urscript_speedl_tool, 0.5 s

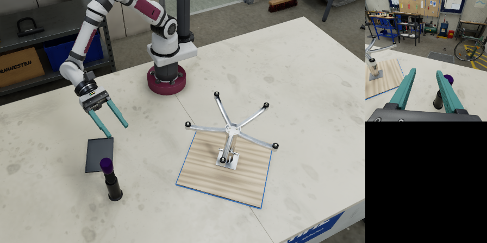R -197 765 641, 61 35 -71, -76 1 -65, 48. Camera 1014, 0 75 66, 100 0 0

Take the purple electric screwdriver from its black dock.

speedl(in_tool([-0.130, 0.115, 0.036, -0.28, -0.05, 0.09]), a=5)
rq_move(102)
